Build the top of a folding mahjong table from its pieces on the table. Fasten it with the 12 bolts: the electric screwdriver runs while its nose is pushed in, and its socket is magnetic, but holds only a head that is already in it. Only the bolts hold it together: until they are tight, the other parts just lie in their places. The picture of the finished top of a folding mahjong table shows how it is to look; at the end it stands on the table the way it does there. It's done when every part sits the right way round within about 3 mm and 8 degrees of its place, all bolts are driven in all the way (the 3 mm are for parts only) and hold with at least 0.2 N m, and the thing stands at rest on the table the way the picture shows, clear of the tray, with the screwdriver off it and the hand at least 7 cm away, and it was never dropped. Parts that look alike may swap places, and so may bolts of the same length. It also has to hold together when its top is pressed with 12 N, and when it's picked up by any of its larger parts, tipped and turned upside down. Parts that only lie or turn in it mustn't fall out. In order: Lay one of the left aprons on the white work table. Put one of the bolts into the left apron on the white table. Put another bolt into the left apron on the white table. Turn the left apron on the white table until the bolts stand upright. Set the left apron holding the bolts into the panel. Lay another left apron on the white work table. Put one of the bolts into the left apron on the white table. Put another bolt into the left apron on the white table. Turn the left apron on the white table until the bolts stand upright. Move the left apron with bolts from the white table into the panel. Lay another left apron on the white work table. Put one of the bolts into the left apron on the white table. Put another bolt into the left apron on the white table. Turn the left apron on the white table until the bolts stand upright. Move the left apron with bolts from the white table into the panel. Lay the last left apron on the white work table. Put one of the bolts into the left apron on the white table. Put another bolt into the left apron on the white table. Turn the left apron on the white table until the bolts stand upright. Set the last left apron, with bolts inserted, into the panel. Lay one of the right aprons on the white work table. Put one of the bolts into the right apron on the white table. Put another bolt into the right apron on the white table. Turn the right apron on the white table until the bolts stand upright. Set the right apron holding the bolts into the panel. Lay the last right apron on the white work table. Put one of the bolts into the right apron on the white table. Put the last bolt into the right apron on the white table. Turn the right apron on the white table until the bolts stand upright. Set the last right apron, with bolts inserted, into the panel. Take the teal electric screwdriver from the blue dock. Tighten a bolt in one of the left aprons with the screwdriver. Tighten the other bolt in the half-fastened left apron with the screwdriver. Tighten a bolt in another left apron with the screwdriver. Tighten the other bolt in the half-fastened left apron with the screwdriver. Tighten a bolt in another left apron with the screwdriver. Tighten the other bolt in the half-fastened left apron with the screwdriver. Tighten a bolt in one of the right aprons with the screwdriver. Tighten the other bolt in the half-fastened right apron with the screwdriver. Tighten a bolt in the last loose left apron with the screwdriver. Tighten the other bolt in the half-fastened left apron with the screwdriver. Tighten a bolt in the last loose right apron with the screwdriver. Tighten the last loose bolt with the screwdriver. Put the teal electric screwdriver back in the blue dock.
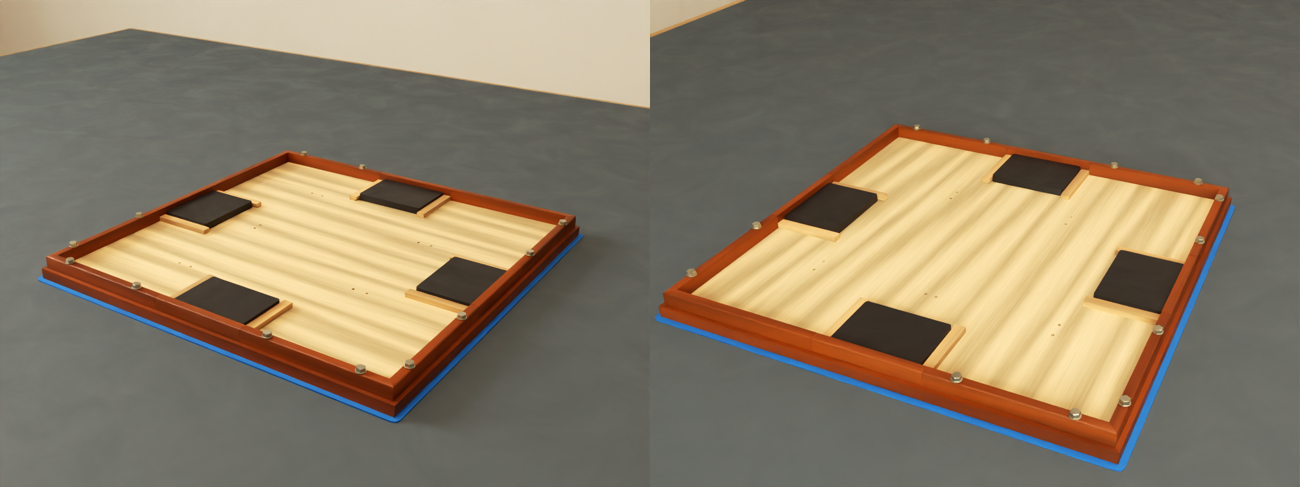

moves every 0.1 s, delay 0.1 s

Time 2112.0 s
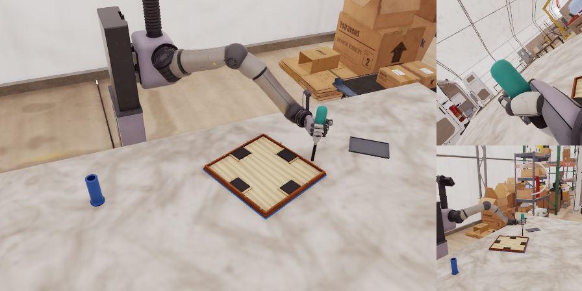C537 R601675510590488458457492410000t530549588i516528565m504526563r492523559e516638565

R510494489500494501500m501513484r499512483
R505495494
hold
hold
